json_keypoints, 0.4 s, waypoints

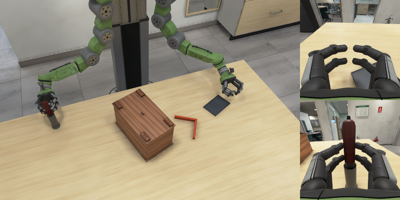R 434 -620 912, 100 -1 8, -1 -100 -3, 24, tips 19 -21 146, 18 18 146, -18 18 145, -18 -21 146. L 651 426 859, 97 0 -26, 0 -100 0, 12, tips 18 14 131, 18 -14 130, -18 -14 130, -18 14 130. Base. Camera 1420 -403 1988, -61 23 -76, 34 94 0
{"right": {"points": [314.6, -618.6, 901.5, 434.3, -597.9, 912.1, 434.0, -641.4, 911.0], "thumb": [18.6, -21.2, 145.8], "index": [18.4, 18.4, 145.6], "middle": [-18.4, 18.4, 145.5], "ring": [-18.4, -21.1, 146.0]}, "left": {"points": [535.5, 425.8, 890.1, 651.5, 409.8, 859.2, 651.5, 441.3, 859.3], "thumb": [18.4, 13.8, 130.6], "index": [18.4, -13.7, 130.5], "middle": [-18.4, -13.8, 130.5], "ring": [-18.4, 13.8, 130.5]}, "base": [0.0, 0.0, 0.000]}

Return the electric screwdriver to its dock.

{"right": {"points": [314.8, -619.1, 900.2, 434.6, -580.8, 911.5, 434.2, -658.8, 909.5], "thumb": [18.6, -38.4, 146.3], "index": [18.4, 37.2, 146.2], "middle": [-18.4, 37.5, 146.1], "ring": [-18.4, -38.0, 146.6]}, "left": {"points": [535.6, 426.0, 890.0, 651.6, 410.0, 859.1, 651.6, 441.5, 859.2], "index": [18.4, -13.5, 130.9], "middle": [-18.4, -13.8, 130.4], "ring": [-18.4, 14.0, 130.5]}, "base": [0.0, 0.1, 0.000]}
